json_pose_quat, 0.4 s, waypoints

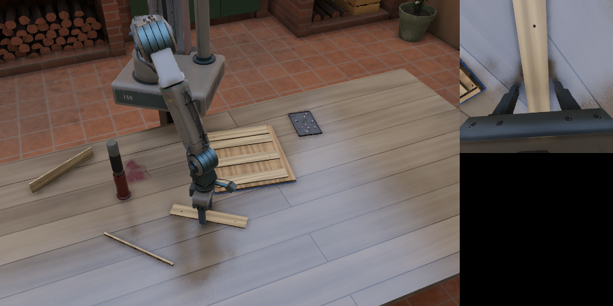R 489 305 18, 0 0 -100, 100 -1 0, 63. Base. Camera 1377 596 1097, -73 -17 -66, -23 97 0
{"arm": {"position": [0.489, 0.305, 0.018], "rotation": [0.001, 0.709, 0.705, -0.002], "gripper": 0.063}, "base": [0.000, 0.000, 0.000]}

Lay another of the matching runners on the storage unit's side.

{"arm": {"position": [0.489, 0.305, 0.016]}}
